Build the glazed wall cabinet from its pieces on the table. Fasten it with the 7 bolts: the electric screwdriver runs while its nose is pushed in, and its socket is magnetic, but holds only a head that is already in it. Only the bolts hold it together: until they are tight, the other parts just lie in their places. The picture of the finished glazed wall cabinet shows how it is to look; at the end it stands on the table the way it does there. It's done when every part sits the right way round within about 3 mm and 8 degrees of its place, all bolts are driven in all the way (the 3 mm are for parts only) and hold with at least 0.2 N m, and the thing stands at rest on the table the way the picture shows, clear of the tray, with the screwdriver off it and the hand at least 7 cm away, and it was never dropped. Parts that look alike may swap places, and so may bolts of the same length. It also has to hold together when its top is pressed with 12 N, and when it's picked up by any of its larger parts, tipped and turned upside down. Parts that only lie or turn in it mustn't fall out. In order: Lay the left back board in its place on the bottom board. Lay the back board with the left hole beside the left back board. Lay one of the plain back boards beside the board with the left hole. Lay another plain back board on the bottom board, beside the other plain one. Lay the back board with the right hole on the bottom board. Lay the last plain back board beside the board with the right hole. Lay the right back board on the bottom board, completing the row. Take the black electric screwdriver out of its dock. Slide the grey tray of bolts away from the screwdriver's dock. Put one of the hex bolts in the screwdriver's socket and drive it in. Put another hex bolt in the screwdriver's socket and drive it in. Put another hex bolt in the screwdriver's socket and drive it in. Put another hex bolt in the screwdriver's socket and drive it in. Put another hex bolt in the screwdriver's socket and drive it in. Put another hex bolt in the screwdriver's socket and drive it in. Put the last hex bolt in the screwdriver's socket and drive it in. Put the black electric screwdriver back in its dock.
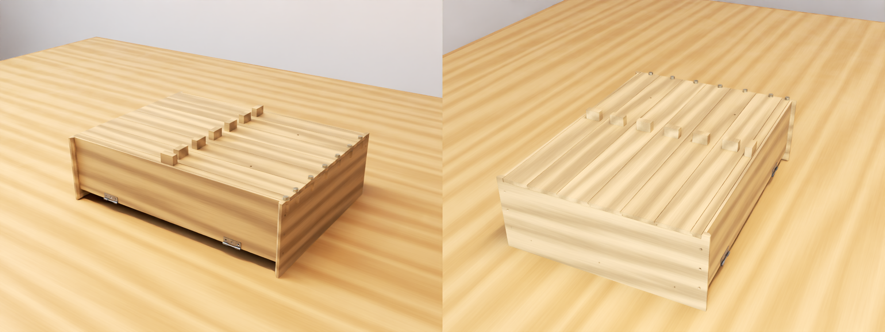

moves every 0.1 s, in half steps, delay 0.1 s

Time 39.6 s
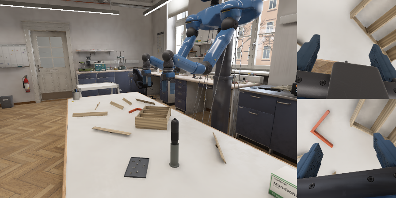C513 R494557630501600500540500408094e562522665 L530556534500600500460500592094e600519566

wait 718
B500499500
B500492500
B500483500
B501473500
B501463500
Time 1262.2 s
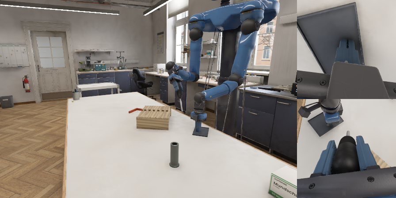C513 R556559560523572435426469440036e602543645 L581624528500600500430500572001e652540556

R506500501500496500500
hold
hold
hold
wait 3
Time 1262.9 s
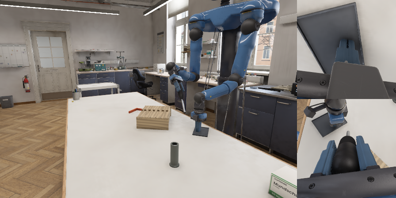C513 R557559560524572435427469439036e602543645 L581624528500600500430500572001e652540556

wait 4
L502494500
L502476502
L496458504506492499500
R500498502498500500500 L489456507516480496500
L481458510527468494500
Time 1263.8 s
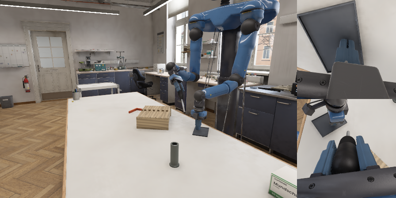C513 R556559560524572435427469439036e602543646 L580618529501600504427498568001e652540555

L471464511537456493500
L465468513541450492500
L463468513543448492500
L462466515543448494500
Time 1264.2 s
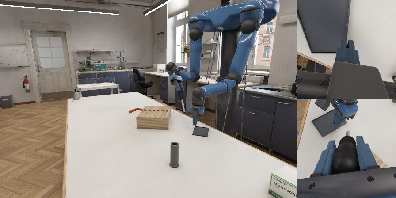C513 R556560560524572435427469439036e602543646 L574610532500595531408488538001e642536548

L460462514543448494500
L461462512543450494500
L463462511541450492500
L467468509537456493500
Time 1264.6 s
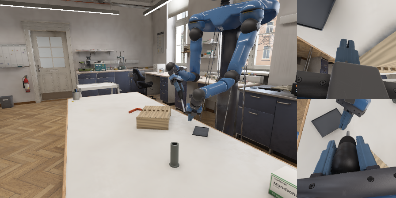C513 R556559560524572435427469439036e602543646 L565602534487581558401488495001e637533541

L473476506526468496500
L485486505516480498500
L494492501508490499500
L500496500
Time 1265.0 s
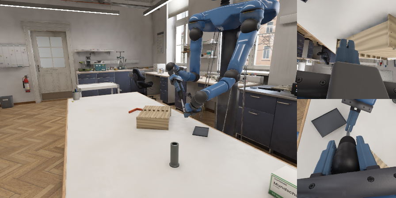C513 R556560560524572435427469439036e602543646 L560598535477570567404494473001e637532539

hold
hold
hold
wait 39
R502498498
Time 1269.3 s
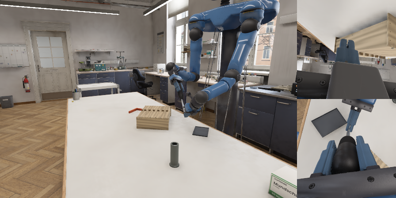C513 R556560560524572435427469439036e602543646 L560597535476570567404494472001e637532539

R503500494
R501502494
R500502496
R500502496
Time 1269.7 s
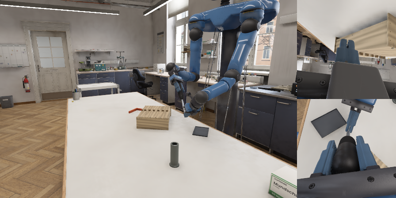C513 R557560558524572435427469439036e602543645 L560597535476570567404494472001e637532539

R502502498
hold
R502498500500502498500
R500498500501512492500
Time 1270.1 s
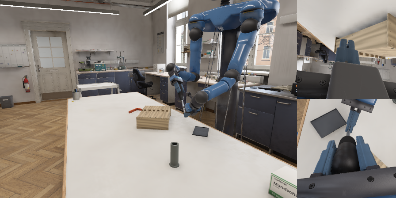C513 R557561558524572435427469439036e602543645 L560597535476570567404494472001e637532539

R500498500504524484500
R500498500504530478500
R500498500504530478500
R500498498504530478500
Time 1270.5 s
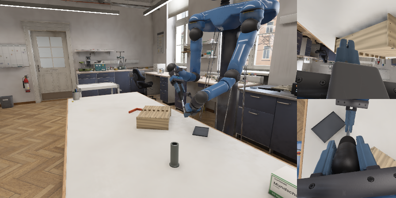C513 R556561558520571432412482456036e604543647 L560597535476570567404494472001e637532539

R500498498504530478500
R500498498504530478500
R500498498504530478500
R500498500504530478500
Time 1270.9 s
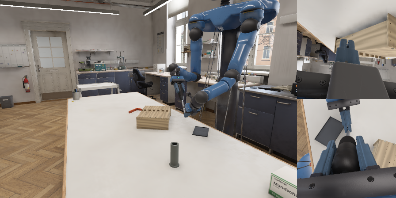C513 R556561557514571431403498477036e605543649 L560597535476570567404494472001e637532539

R500498500502530478500
R500498500502530478500
R500498500504530478500
R500498500504530476500
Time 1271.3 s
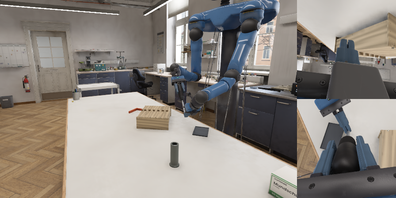C513 R556561557509571430401514501036e607543650 L560597535476570568404494472001e637532539

R500498500502530478500
R500496500501518486500
R502496500
hold
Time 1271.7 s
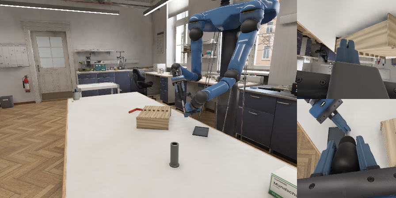C513 R555561557505571430404523516036e608543651 L560597535476570568404494472001e637532539

hold
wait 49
L500502500500500500515
L500502500500500500507
L500500500
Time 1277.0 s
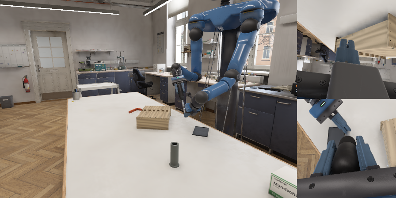C513 R555561557505572430404523516036e608543651 L560597535476570568404494472001e637532539

hold
L500498500
L503490488
L506478476
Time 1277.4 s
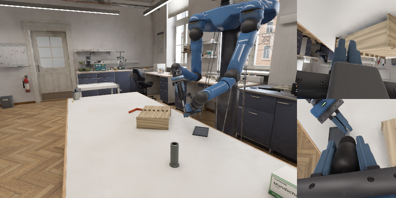C513 R556561557506571430404524515036e608543651 L560597534476570568404494472007e637532539

L509472473
R500496502 L510474475
R495486508 L505484484
R485474515502502500500
